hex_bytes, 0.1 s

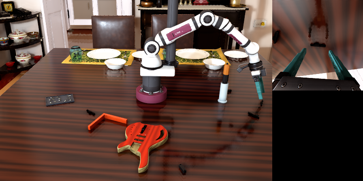R 649 650 1338, 30 94 -16, 48 0 88, 74. Camera 1467, 0 42 91, 100 1 0

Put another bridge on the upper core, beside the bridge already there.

8167FD8407FF8087F913D
